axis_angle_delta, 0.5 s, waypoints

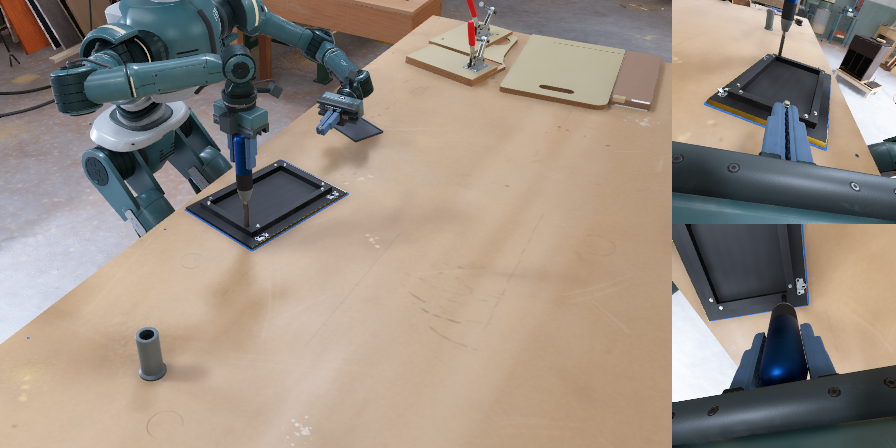R 436 -289 193, 0 -1 -100, 99 -17 1, 35. L 420 72 93, 1 -98 -19, -100 -1 0, 2. Base. Camera 1247 -1395 991, -39 72 -58, 88 48 2

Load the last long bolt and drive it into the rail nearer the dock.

right position: 0.1 0.0 -0.5; rotation: -0.18 0.95 -0.24 0.2; gripper: 0.0
left position: 0.0 0.0 0.0; gripper: 0.0
base: 0.0 0.0 0.0
